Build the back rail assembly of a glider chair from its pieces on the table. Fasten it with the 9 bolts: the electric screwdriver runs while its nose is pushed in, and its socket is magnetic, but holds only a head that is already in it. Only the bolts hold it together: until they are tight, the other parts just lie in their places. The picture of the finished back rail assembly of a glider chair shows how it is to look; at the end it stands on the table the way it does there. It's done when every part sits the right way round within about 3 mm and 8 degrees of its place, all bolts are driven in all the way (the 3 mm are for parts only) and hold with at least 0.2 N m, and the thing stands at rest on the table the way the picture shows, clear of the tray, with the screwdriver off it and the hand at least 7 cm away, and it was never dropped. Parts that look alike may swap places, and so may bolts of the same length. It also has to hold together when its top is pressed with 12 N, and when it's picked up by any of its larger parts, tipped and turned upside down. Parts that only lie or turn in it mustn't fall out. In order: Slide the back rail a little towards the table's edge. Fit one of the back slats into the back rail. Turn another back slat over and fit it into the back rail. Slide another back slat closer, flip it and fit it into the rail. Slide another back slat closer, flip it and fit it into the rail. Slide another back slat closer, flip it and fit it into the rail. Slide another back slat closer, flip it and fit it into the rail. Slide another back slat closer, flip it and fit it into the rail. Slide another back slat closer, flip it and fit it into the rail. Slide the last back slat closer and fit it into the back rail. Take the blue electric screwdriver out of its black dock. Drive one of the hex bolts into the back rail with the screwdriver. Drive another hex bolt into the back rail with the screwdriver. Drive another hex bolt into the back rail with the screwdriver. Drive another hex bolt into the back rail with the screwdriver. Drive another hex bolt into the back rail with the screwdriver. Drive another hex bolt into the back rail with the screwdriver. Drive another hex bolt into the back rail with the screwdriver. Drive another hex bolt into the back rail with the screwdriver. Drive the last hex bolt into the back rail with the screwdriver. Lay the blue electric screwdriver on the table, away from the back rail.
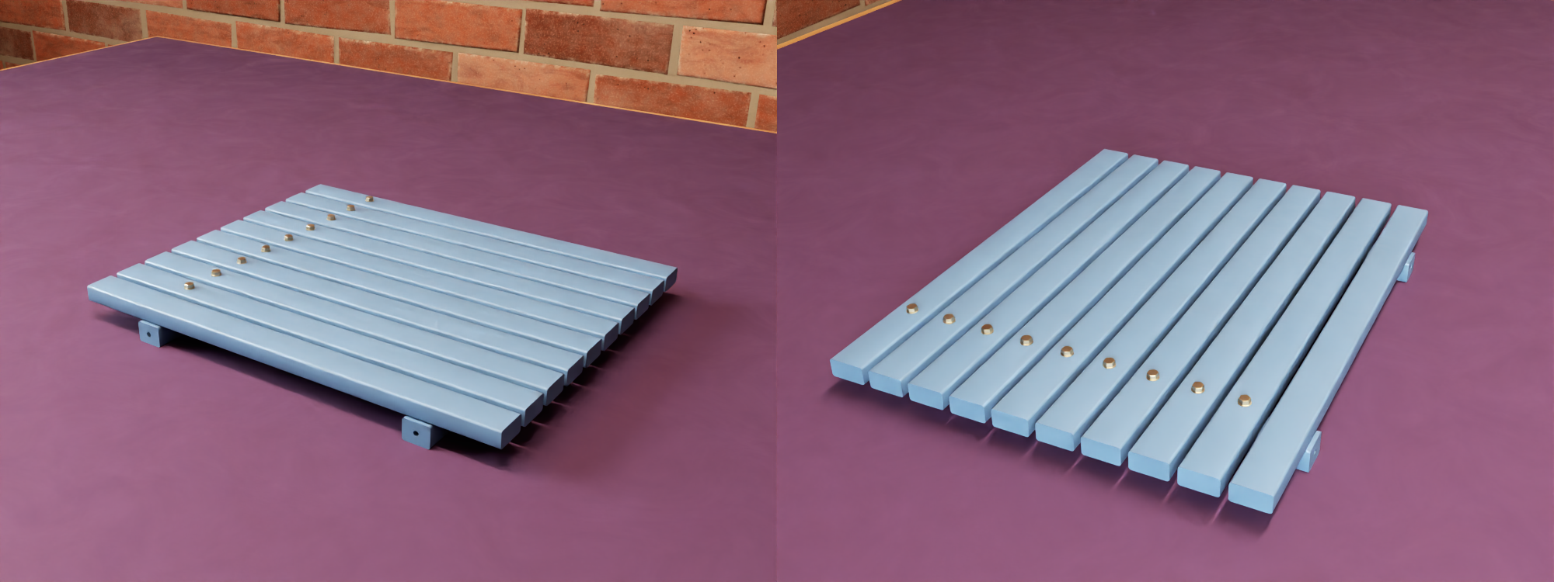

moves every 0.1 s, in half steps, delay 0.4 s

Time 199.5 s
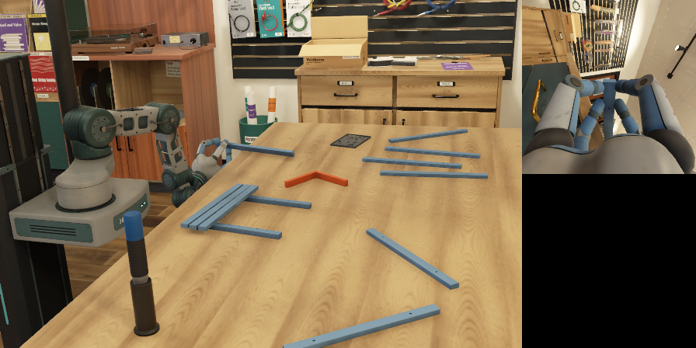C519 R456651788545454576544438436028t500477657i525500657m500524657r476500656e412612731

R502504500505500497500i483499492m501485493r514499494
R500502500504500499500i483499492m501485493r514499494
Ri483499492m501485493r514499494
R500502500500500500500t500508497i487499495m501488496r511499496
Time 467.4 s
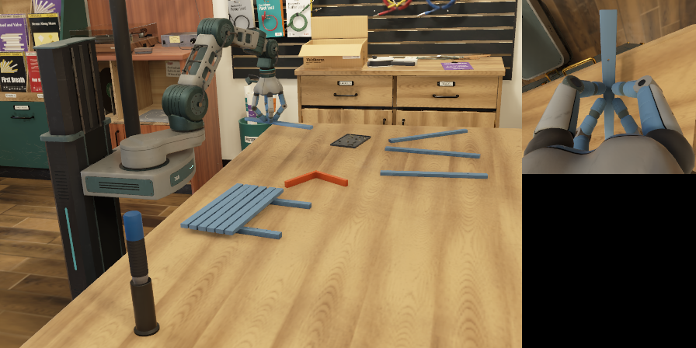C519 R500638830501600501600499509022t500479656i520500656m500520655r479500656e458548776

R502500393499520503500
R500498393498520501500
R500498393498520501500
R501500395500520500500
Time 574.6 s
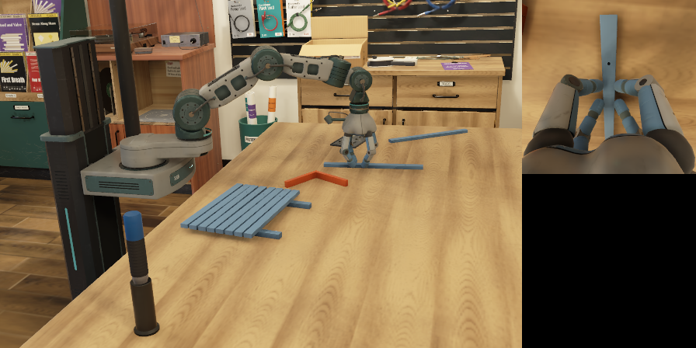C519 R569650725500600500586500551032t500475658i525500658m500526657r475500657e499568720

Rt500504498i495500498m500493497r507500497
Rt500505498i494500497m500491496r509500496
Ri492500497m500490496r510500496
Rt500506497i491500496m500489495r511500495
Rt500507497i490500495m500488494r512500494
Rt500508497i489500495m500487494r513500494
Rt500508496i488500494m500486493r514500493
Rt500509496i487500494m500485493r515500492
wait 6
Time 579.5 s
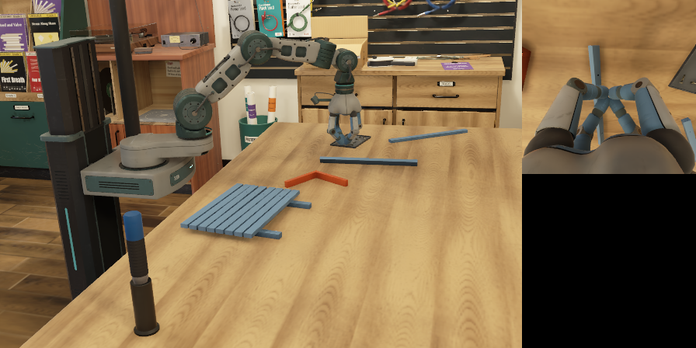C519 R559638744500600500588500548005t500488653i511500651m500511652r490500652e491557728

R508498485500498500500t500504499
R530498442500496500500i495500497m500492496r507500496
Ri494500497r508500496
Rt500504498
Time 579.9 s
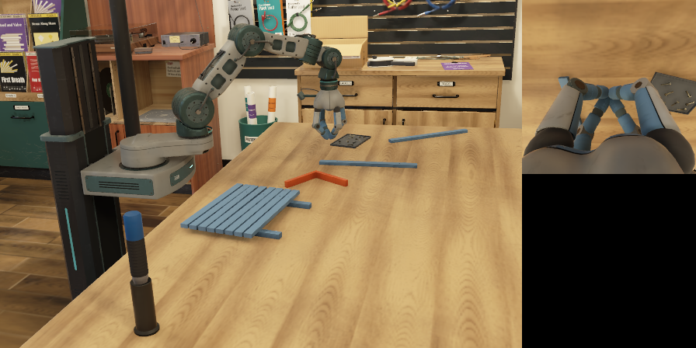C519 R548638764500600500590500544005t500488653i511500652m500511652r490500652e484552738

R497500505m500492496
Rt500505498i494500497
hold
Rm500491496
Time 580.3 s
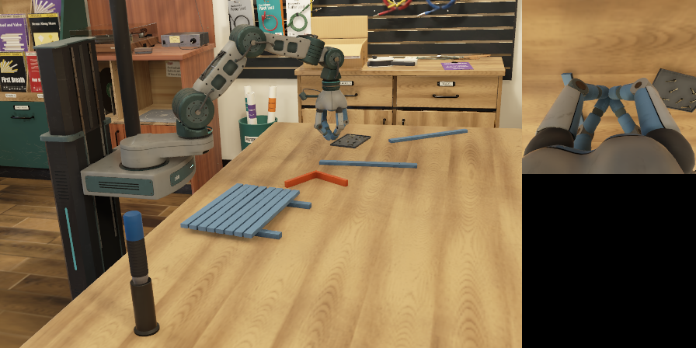C519 R551638759500600500589500545004t500488654i511500652m500511653r490500652e485553736

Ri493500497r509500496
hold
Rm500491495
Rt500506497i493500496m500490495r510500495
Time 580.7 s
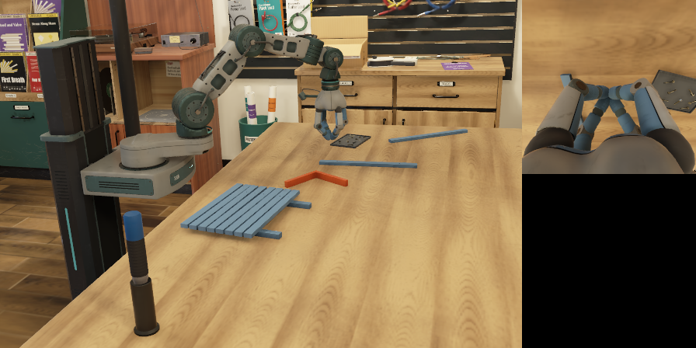C519 R551638759500600500589500545004t500489654i511500652m500511653r490500653e485553737

hold
hold
Ri492500496
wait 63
R501498497t500508496i489500494m500486492r513500492
R505496490t500515491i479500486m500476484r523500484
R512494479t500494503i507500505m500507504r492500504
R520496464500498500500i508500505m500507504
R526500450t500486503i515500504m500514503r484500504
R532504435500498500500i512500502m500512501r487500502
R538504427500498500500i508500501m500508501r492500501
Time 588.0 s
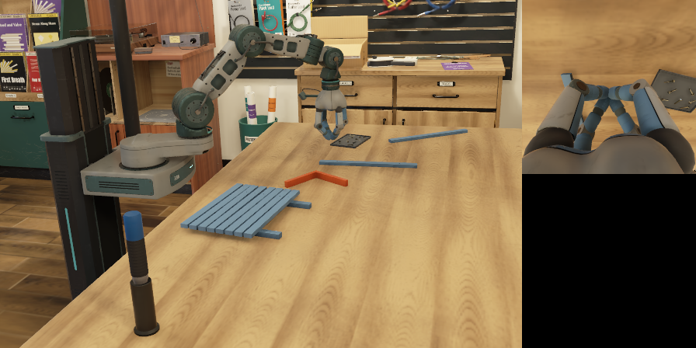C519 R551637759500600500589500545002t500489654i510500653m500510654r491500653e485553736

R538504427500498500500t500490500i511500500m500511500r489500500
R532504435500496500500t500493500i507500500m500507500r493500500
R526504448t500490500i511500500m500511500r489500500
R520504458t500495500i506500500m500506500r494500500
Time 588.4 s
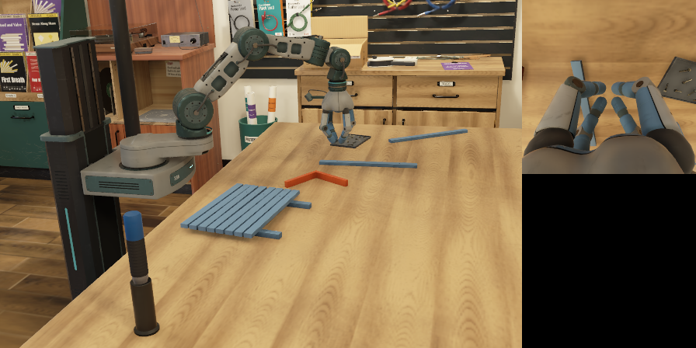C519 R556637749500600500589500546025t500477657i521500657m500521657r479500657e488555731

R516508470t500494500i507500500m500507500r493500500
R510512480t500496500
R505512490
R503512495
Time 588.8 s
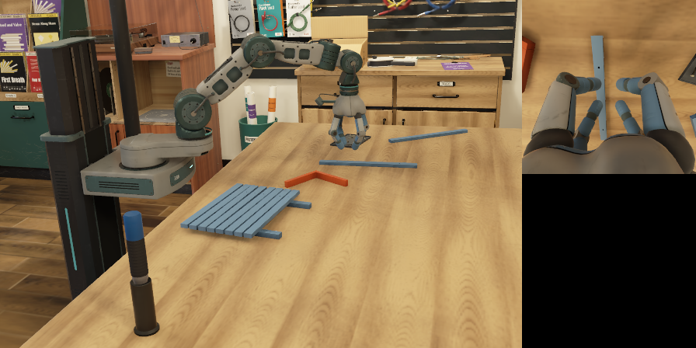C519 R563638735500600500588500548044t500468657i531500657m500531657r469500658e493559725

R501508497i501500500r499500500
R500504500
R498502501
hold
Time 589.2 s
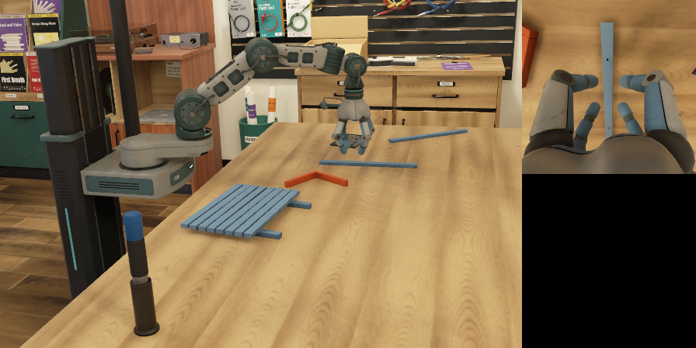C519 R566640731500600500588500548057t500462657i537500657m500538657r463500658e495562723

R500500500
hold
hold
hold
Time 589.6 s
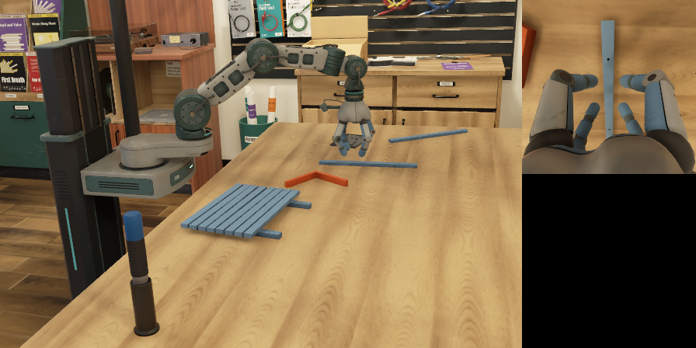C519 R566641730500600500588500548057t500462657i538500658m500538657r462500658e495562723

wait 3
R500508500502498499500
R499518498
R501526496
R499528498
R500526500
R501522502
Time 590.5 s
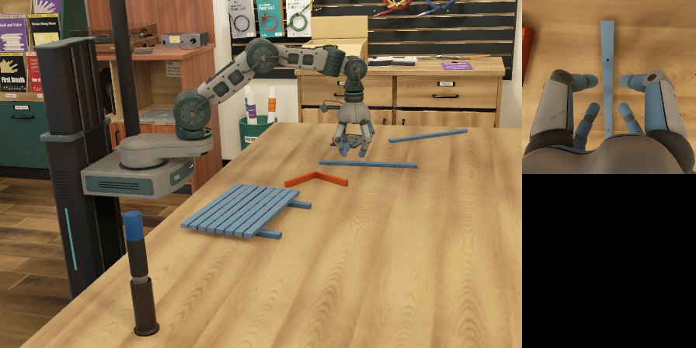C519 R566643730500600500587500549057t500462657i538500658m500538657r462500658e495562722

R500518500
R500512500
R500508500
R500506500
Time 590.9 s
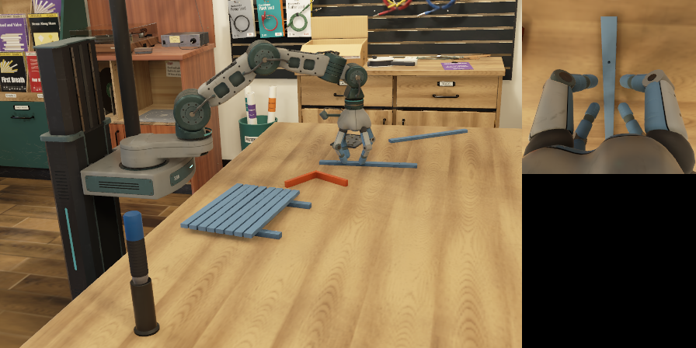C519 R566648730500600500587500549057t500462657i538500658m500538657r462500658e496564722

hold
hold
hold
hold
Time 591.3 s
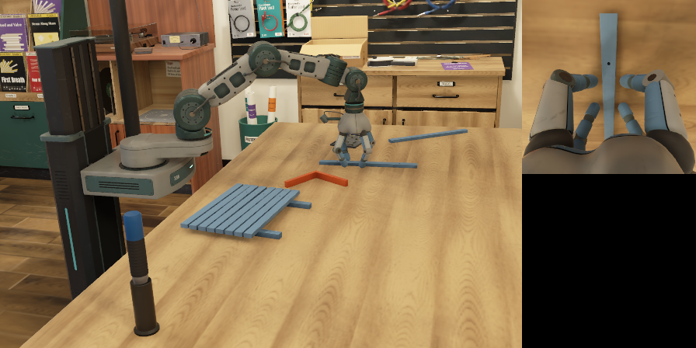C519 R566651730500600500587500549057t500462657i538500658m500538657r462500658e497565722

hold
hold
R500498500
R500496500
R500494500
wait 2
Rt500504500i495500500m500496500r505500500
Rt500505500m500495500
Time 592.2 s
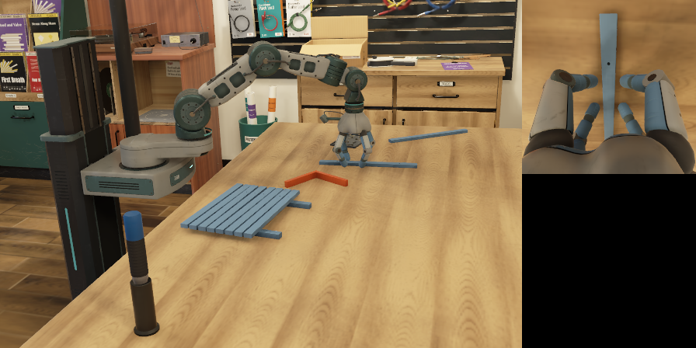C519 R566650730500600500587500549057t500462657i538500657m500538657r462500658e497565722

Ri495500500r505500500
Rt500505500i495500500m500495500r505500500
Rt500505500i495500500m500495500r505500500
Ri495500500r505500500
Rt500505500i495500500m500495500r505500500
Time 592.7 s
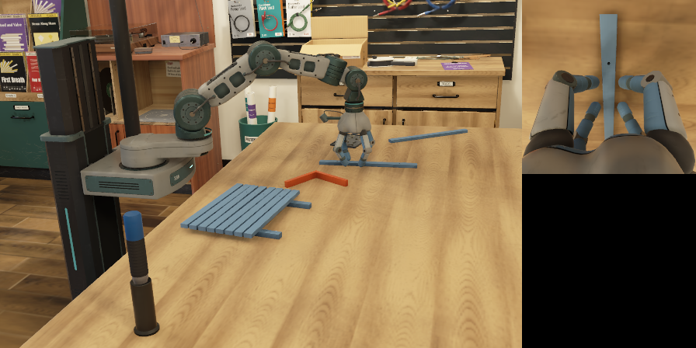C519 R566650730500600500587500549050t500465657i534500657m500535657r466500658e497564722

Rt500505500i495500500m500495500r505500500
Rt500505500i495500500r505500500
Rt500505500i495500500m500495500r505500500
Rt500499500i499500500m500495500r501500500
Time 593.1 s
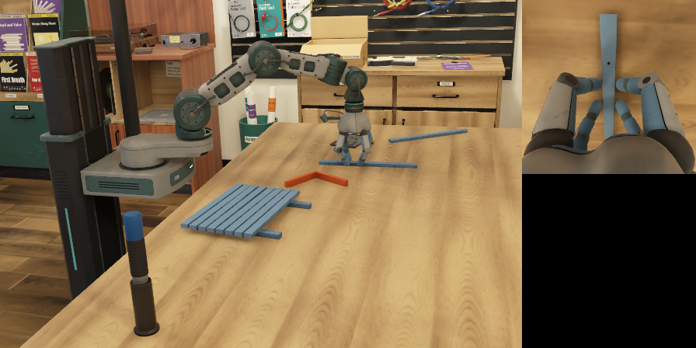C519 R566650730500600501587500549040t500471657i529500657m500530657r471500658e497564722

Rt500502499i497500499m500498499r504500499
Rt500506497i491500496m500493496r509500496
hold
Rt500505498m500494497
R500502500m500496499
Rm500497499
Rt500503499i494500498m500495499r506500498
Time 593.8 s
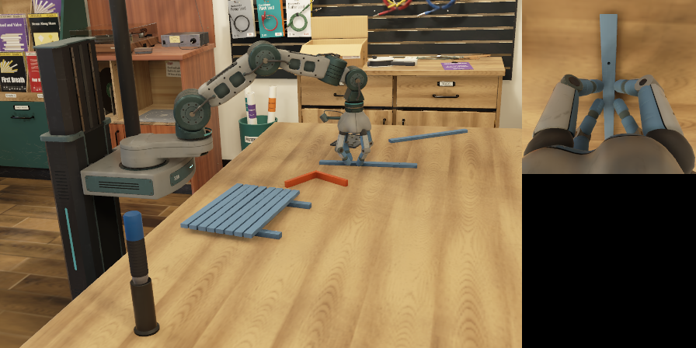C519 R566650730500600500587499549030t500475657i524500658m500524657r475500658e497564722

Ri493500497m500494498r507500497
Rt500504498i492500496m500493497r508500496
Rt500505498i491500496m500492496r510500496
Rt500506498i490500495m500491496r511500495
Rt500506497i489500494m500490495r512500494
Rt500507497i487500494m500489495r513500494
Rt500508496i486500493m500487494r514500493
hold
hold
Rr515500493
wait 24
R500498500
R500492500
R500480500
R500470500
R500460500m500487493
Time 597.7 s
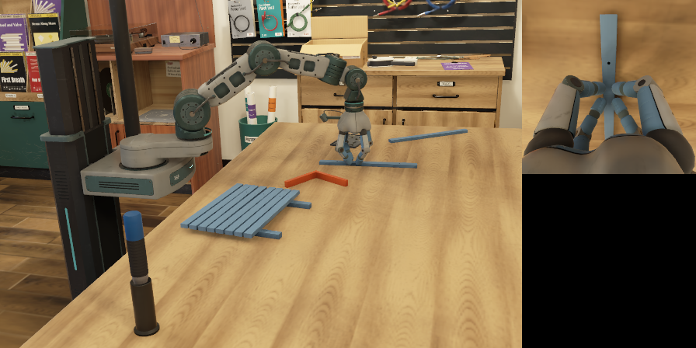C519 R566649730501600500587499549022t500479656i520500656m500520656r479500656e497564722

R495456506
R488460521
R480470538
R470486558498502501500
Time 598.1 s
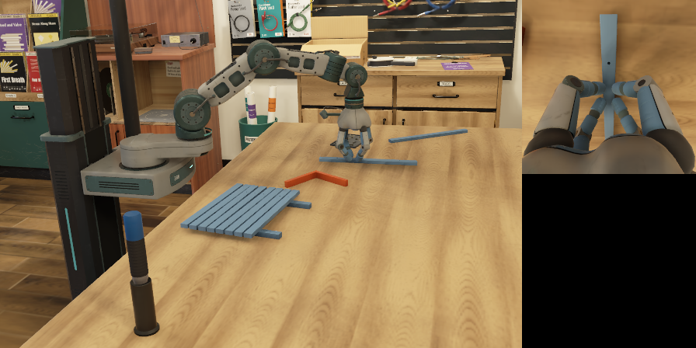C519 R566646730500600501587499549022t500479656i520500656m500520656r480500656e496563722

R461496571498506501500
R457498583500506500500
R454498588500506500500
R453500590
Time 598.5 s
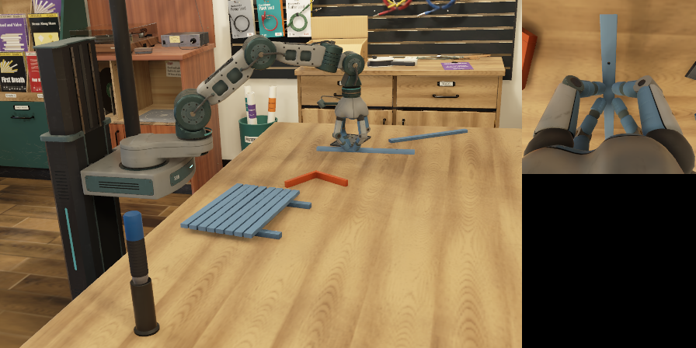C519 R564638734500600501587499549022t500479656i520500656m500520656r480500656e493559724

R451500593501504502500
R451500593501506502500
R451500593500506500500
R451502593500504500500
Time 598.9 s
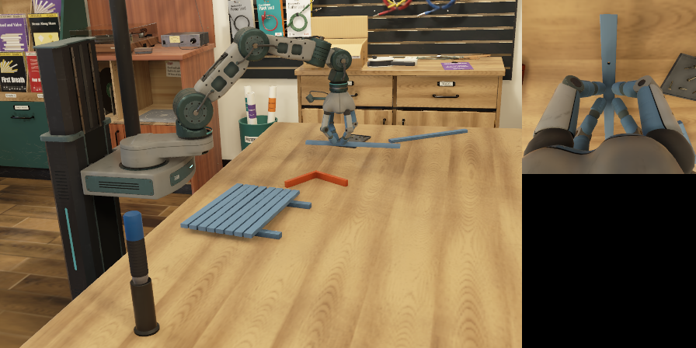C519 R555638751501600500589500545022t500479656i520500656m500520656r480500656e487554732

R453500592502504499500
R453500590502506499500
R451498591500506500500
R451500591500504500500
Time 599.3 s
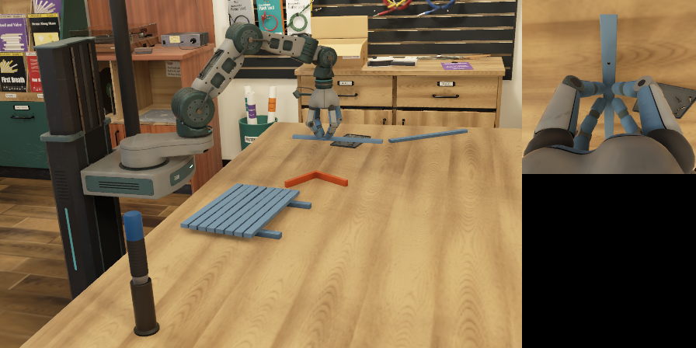C519 R545638770500600500591500542022t500479656i520500656m500520656r480500656e482551742

R453502590500504500500
R453502590500504500500
R451500593500504500500
R451500591502506499500
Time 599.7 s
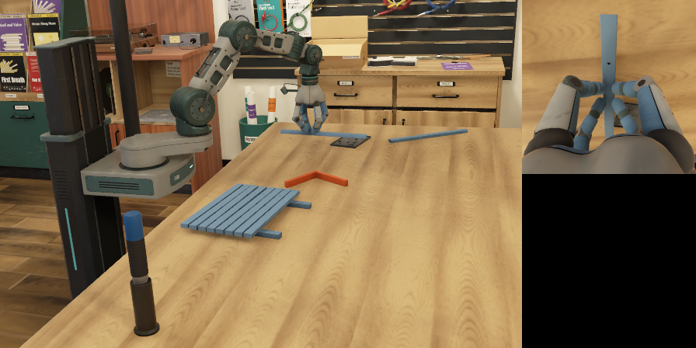C519 R535638790500600500593500538022t500479656i520500656m500520656r480500656e477550752

R453502590502506499500
R453502590500504500500
R451502593500504500500
R451500593502506499500
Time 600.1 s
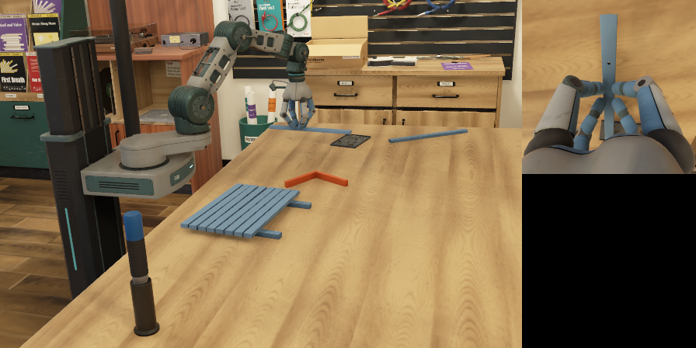C519 R524638809500600500594500535022t500479656i520500656m500520656r480500656e473552763

R453500592502506499500
R457500589500504500500
R457500583500504500500
R463502570
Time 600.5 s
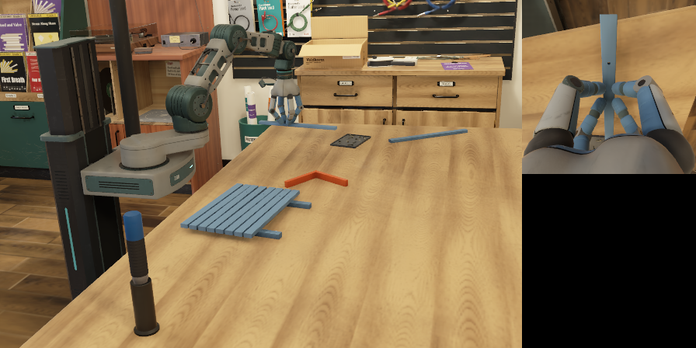C519 R514639828500600500595500531022t500479656i520500656m500520656r480500656e468556776

R469506556502502499500
R479516540
R484522528500502500500
R491524518
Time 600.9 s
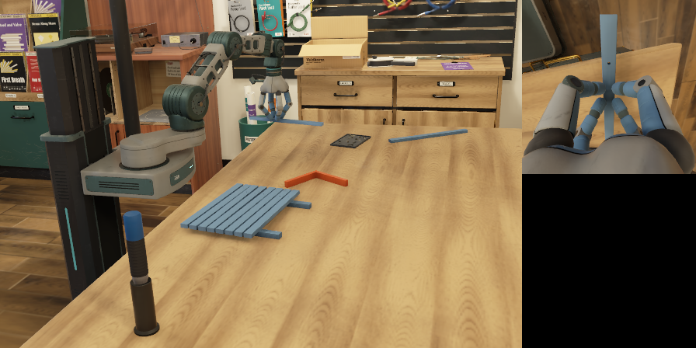C519 R505639847500600500596500527022t500479656i520500656m500520656r480500656e464563789

R495524510
R499518503
R500514500
R500508500
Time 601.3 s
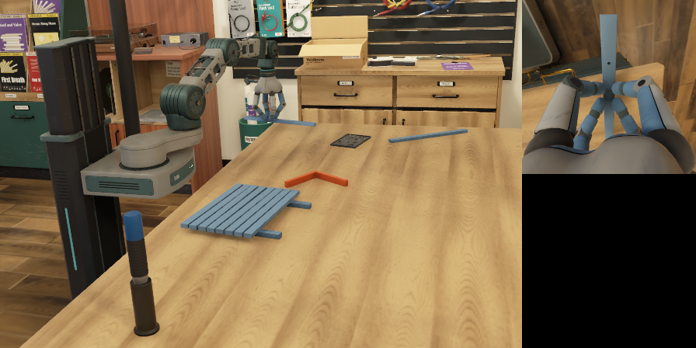C519 R500642856500600500597500526022t500479655i520500656m500520656r480500656e461569796

R500506500
hold
hold
hold
